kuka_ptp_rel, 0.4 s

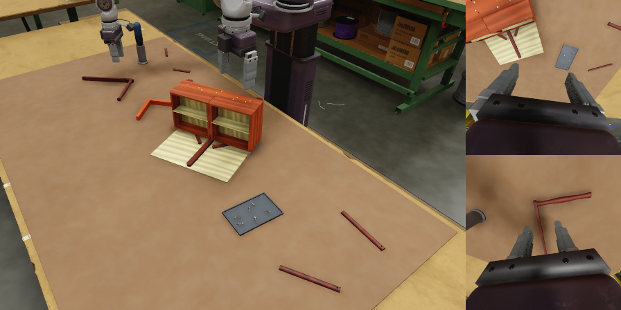R joints 27 68 9 76 1 27 13, 475 -391 131, -1 2 -100, 66 75 1, 45. L joints 27 31 7 100 0 42 -27, 431 377 353, 0 0 -100, 0 100 0, 94. Torso joints 855. Base. Camera 943 1058 802, -45 -62 -64, -81 59 0

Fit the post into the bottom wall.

R: PTP_REL {A1 2.79, A2 11.05, A3 -3.10, A4 -12.41, A5 0.09, A6 4.50, A7 -1.63}
L: PTP_REL {A1 0.04, A2 -0.01, A3 0.01, A4 0.03, A5 0.02, A6 -0.03, A7 -0.05}
